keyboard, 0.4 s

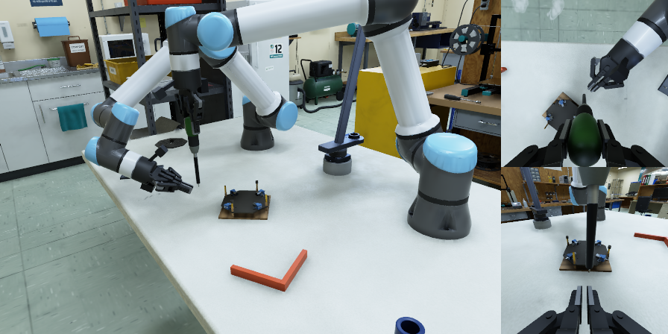R -222 467 995, 90 44 -7, -7 0 -100, 6. L -175 272 984, 0 100 1, -58 -1 82, 36. Camera 1295, -2 38 92, 100 5 0

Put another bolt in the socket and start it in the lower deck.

R> d50 r5 s23 i2 q14 j1 z2 L> d63 f10 s25 q15 x10
